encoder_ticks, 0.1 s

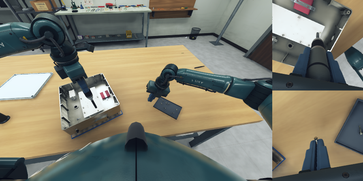R joints 71 37 -86 98 -97 69 63, 456 -83 51, 1 31 -95, -6 -95 -31, 2. L joints 101 56 -89 119 -80 95 14, 388 214 225, 1 -1 -100, -76 -65 0, 29. Torso joints 349. Base. Head 0 48. Camera 108 0 515, 67 0 -74, 0 -100 0
2853,2470,1074,3168,939,2834,2764,2,3198,2685,1032,3404,1136,3131,2208,29,349,0,0,2048,2048,2595

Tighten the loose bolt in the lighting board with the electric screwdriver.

2849,2439,1086,3138,959,2801,2481,0,3189,2685,1030,3424,1130,3121,2226,16,349,0,0,2048,2049,2595
